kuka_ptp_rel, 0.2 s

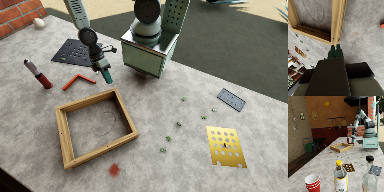R joints 67 50 35 141 -8 5 -11, 275 -98 102, 16 43 -89, -30 -84 -46, 6. Camera 604 231 644, -51 -19 -84, -44 89 6

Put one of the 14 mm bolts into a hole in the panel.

PTP_REL {A1 5.34, A2 -0.99, A3 -1.53, A4 -2.71, A5 2.68, A6 2.65, A7 2.37}
GRIP(0.1)
